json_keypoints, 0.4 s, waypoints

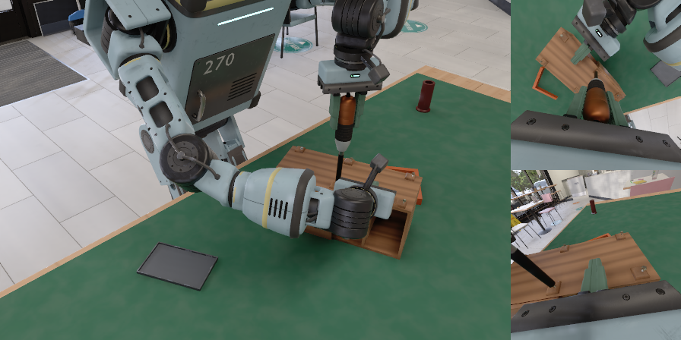R 545 -6 151, -32 87 -36, 94 35 1, 0. L 483 -46 299, 0 0 -100, -57 -82 0, 33. Base. Camera 945 -726 752, -59 56 -58, 69 72 -1
{"right": {"points": [584.0, -110.7, 194.6, 535.8, -9.2, 151.2, 554.5, -2.2, 151.3]}, "left": {"points": [482.4, -45.5, 419.2, 467.4, -68.0, 299.3, 498.0, -24.1, 299.2]}, "base": [0.0, 0.0, 0.000]}

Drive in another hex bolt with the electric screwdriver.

{"right": {"points": [583.9, -110.9, 191.7, 535.5, -9.9, 147.3, 554.5, -2.8, 147.4]}, "left": {"points": [482.9, -46.2, 412.0, 470.9, -64.2, 292.1, 495.6, -28.8, 292.0]}, "base": [-0.1, 0.1, 0.000]}
